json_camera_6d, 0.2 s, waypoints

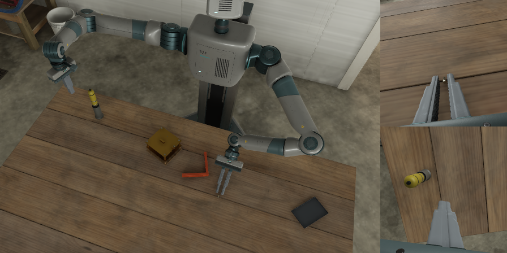R -577 -175 1552, -2 57 82, -59 66 -47, 0. L 145 312 1541, -30 95 4, -94 -30 18, 16. Base. Camera 1468, 2 -57 -82
{"right": {"position": [-0.577, -0.175, 1.552], "rotation": [0.809, 0.494, -0.319, -0.588, 0.659, -0.469], "gripper": 0.000}, "left": {"position": [0.145, 0.312, 1.541], "rotation": [-0.181, -0.017, -0.983, -0.937, -0.301, 0.178], "gripper": 0.016}, "base": [0.000, 0.000, 0.000]}

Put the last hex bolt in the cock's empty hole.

{"right": {"position": [-0.577, -0.175, 1.551], "rotation": [0.809, 0.494, -0.319, -0.588, 0.660, -0.469], "gripper": 0.000}, "left": {"position": [0.142, 0.322, 1.543], "rotation": [-0.163, -0.019, -0.986, -0.948, -0.275, 0.162], "gripper": 0.016}, "base": [0.000, 0.000, 0.000]}
